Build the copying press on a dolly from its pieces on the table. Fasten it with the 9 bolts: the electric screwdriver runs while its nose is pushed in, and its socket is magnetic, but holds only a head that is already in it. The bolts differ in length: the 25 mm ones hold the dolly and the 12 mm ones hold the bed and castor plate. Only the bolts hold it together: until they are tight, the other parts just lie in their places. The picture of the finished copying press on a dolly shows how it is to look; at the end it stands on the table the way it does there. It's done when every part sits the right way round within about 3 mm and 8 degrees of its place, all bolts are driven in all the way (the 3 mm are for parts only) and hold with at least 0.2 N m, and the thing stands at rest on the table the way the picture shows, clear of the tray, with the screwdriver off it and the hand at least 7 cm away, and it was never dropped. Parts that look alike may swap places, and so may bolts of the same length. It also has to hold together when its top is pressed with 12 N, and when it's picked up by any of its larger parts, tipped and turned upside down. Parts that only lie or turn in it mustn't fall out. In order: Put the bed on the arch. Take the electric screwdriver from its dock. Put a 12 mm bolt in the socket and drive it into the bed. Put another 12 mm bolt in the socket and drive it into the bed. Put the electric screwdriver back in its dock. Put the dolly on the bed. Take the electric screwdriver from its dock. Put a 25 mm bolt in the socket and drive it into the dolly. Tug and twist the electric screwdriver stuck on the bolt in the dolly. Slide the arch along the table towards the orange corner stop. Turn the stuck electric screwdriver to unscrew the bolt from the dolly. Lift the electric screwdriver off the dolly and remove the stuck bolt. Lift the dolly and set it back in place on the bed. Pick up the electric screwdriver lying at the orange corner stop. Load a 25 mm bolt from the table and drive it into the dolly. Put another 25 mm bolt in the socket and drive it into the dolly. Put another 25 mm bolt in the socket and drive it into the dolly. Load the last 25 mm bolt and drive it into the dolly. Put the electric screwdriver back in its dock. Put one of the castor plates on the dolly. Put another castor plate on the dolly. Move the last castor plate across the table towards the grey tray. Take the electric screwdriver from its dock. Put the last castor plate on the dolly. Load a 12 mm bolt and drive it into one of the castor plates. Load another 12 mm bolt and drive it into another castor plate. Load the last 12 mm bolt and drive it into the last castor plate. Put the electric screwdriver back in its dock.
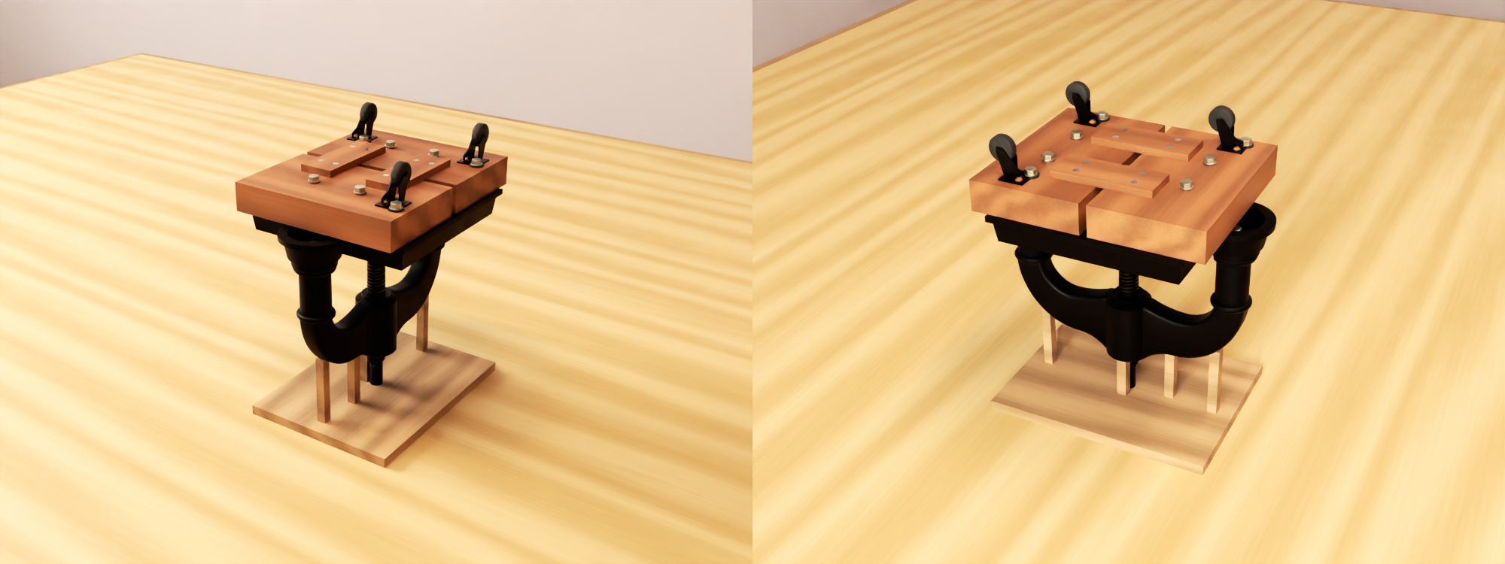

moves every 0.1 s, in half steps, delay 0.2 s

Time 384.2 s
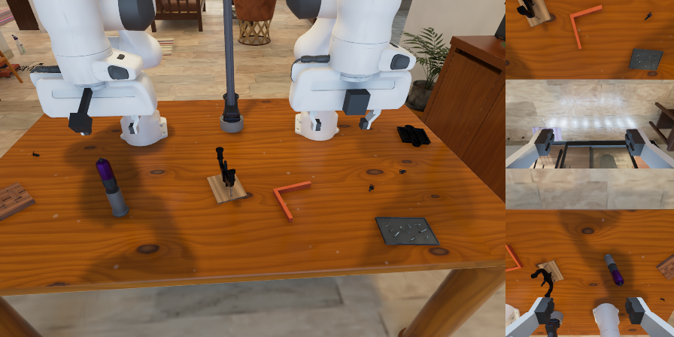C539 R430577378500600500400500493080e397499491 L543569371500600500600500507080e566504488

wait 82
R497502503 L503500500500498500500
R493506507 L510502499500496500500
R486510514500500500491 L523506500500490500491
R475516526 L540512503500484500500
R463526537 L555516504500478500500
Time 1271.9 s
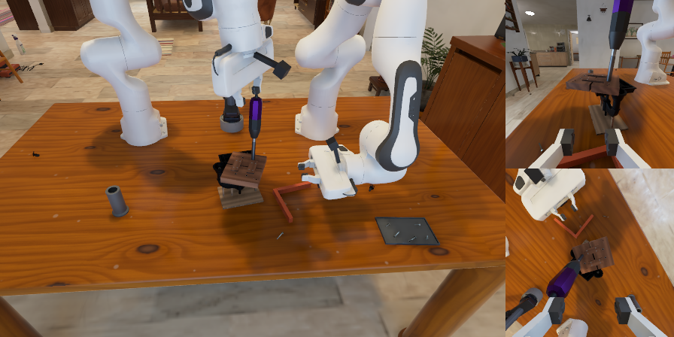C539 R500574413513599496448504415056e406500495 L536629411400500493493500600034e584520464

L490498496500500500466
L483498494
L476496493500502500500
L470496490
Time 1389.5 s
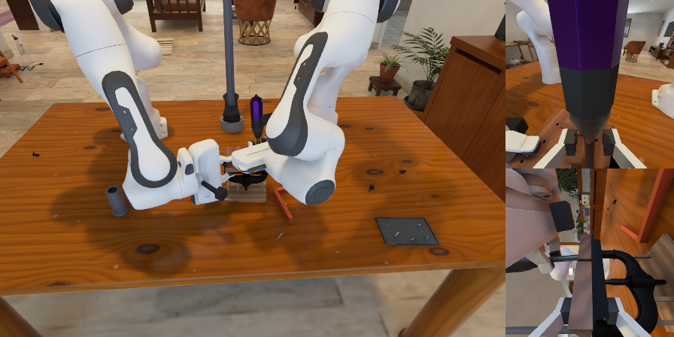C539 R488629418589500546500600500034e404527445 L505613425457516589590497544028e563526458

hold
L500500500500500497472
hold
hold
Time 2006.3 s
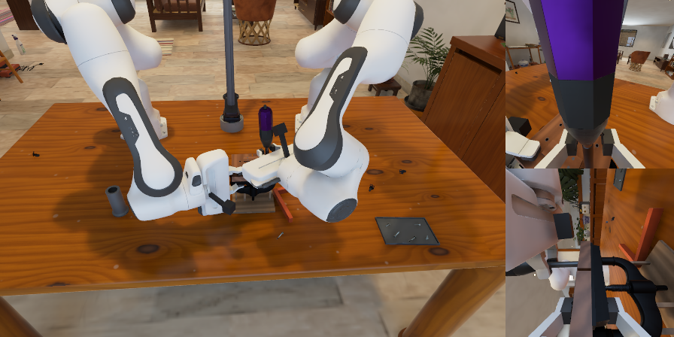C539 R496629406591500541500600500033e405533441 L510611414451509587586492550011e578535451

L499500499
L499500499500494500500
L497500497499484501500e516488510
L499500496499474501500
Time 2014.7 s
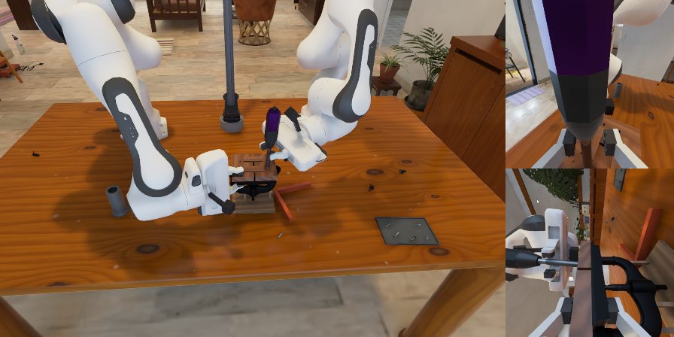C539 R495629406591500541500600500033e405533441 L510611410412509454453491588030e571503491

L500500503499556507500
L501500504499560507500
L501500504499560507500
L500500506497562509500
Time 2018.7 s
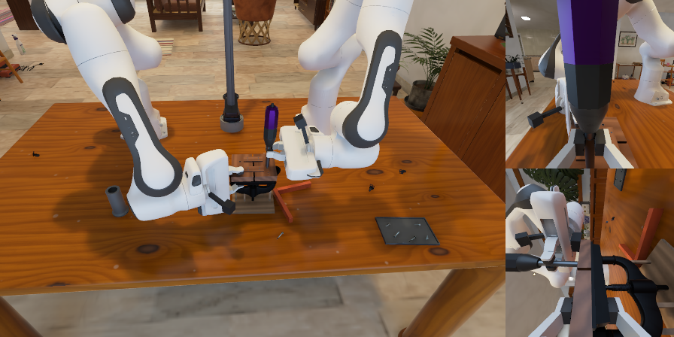C539 R495629406591500541500600500034e405533441 L511611412400496494494498600010e585512474

L501500499497458500500
L501500499497462500500
L501500501497468497500
L501500501499474499500
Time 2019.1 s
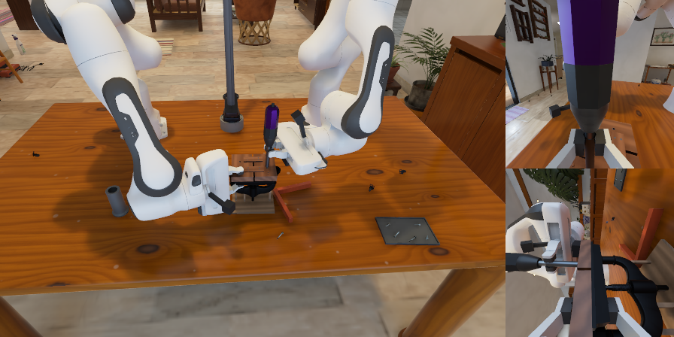C539 R495629406591500541500600500034e405533441 L511611411406496466466498594010e580508481

L501500501497482500500
L501500501496492499500
hold
hold
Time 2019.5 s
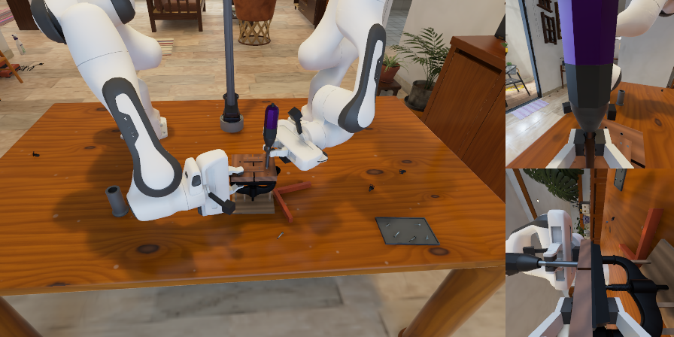C539 R495629406591500541500600500034e405533441 L511611411414496450450498586010e576505485

hold
hold
hold
hold
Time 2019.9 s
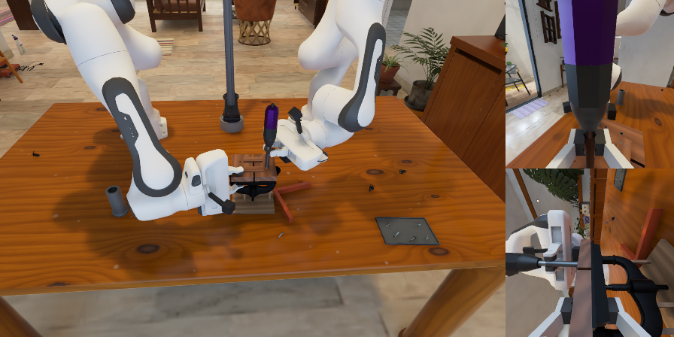C539 R495629406591500541500600500034e405533441 L512611411414496449449498586010e576505485

hold
hold
hold
L501502501499500499500
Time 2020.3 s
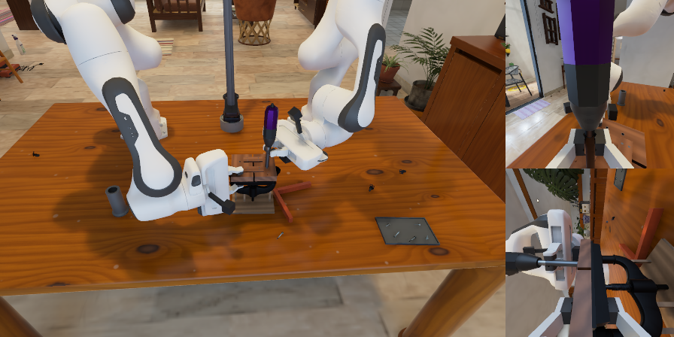C539 R495629406591500541500600500034e405533441 L511611411414496450450498587010e576505485

hold
hold
hold
L500500503
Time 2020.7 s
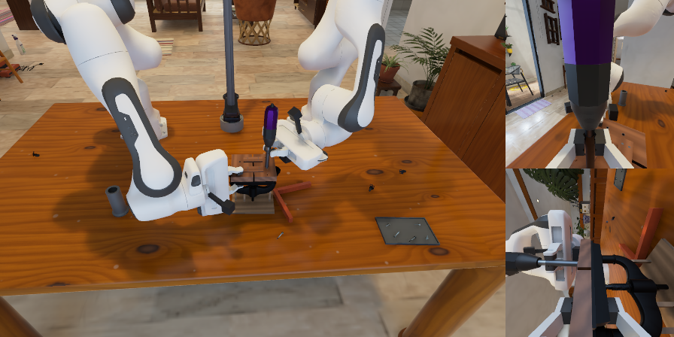C539 R495629406591500541500600500034e405533441 L512611411415496448448498586010e576505485

hold
hold
hold
hold
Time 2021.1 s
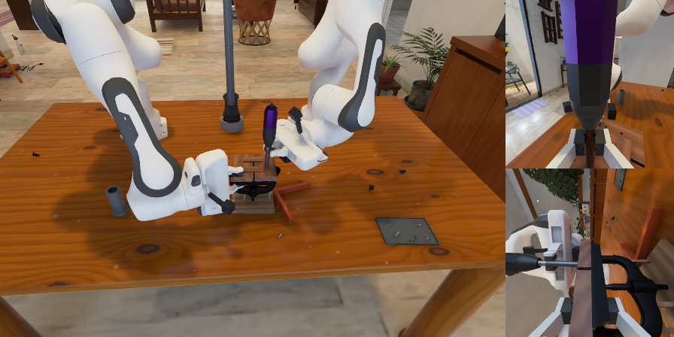C539 R495629406591500541500600500034e405533441 L512611411414496448448498586010e576505485

hold
hold
hold
hold
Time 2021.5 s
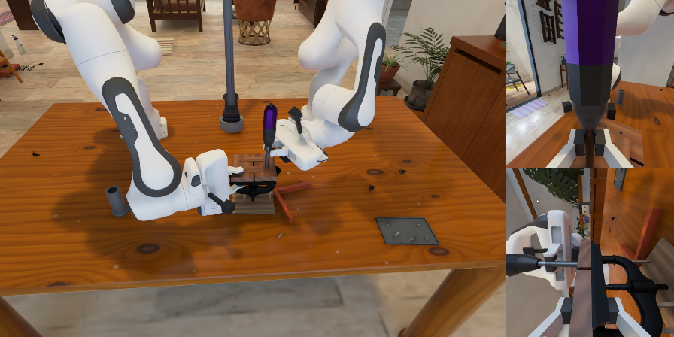C539 R495629406591500541500600500034e405533441 L512611411413497451451498587010e576505486

hold
hold
hold
hold
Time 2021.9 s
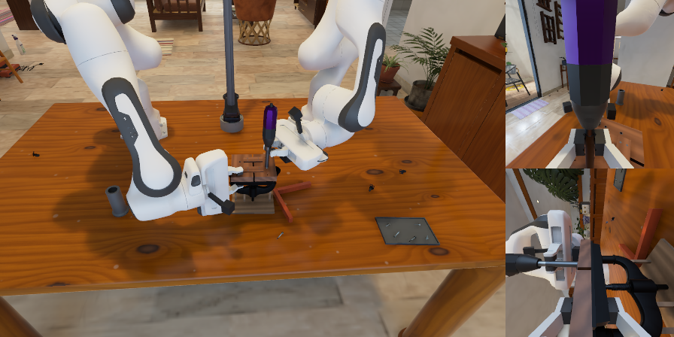C539 R495629406591500541500600500034e405533441 L512611411413497451451498587010e576505486

hold
hold
hold
hold
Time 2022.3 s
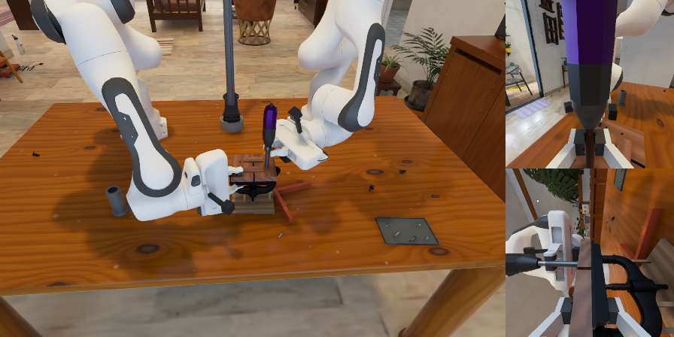C539 R495629406591500541500600500034e405533441 L512611411415496448448499586010e576505486

hold
hold
hold
hold
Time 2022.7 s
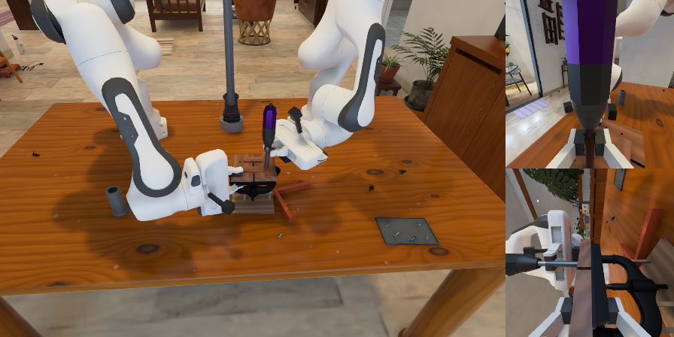C539 R495629406591500541500600500034e405533441 L512611411414496449449498586010e576505485

hold
hold
hold
hold
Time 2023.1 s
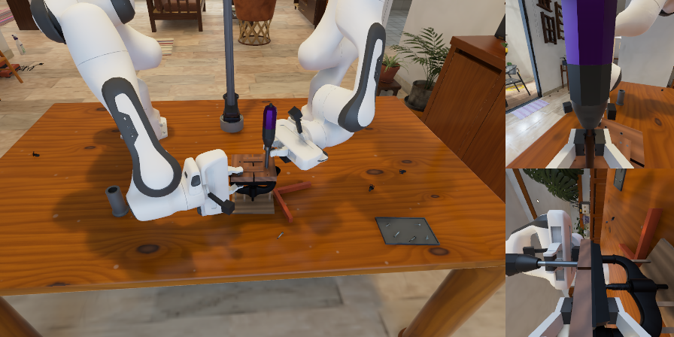C539 R495629406591500541500600500034e405533441 L512611411414496450450498586010e576505485

hold
hold
hold
hold
